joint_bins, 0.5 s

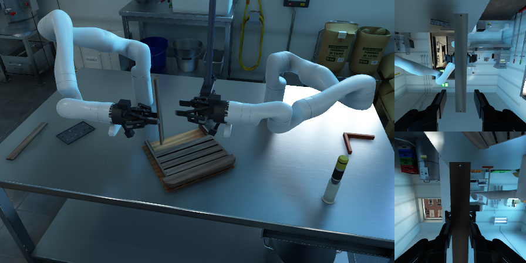R joints -30 59 -35 93 -64 71 -40, 561 -100 278, 0 100 0, -100 0 0, 30. L joints -36 82 -85 94 -16 33 99, 559 9 331, 0 -100 0, 100 0 0, 50. Camera 1415 218 914, -78 -15 -61, -19 98 0

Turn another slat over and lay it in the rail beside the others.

128 128 128 128 128 128 128 62 134 129 127 128 128 122 128 133
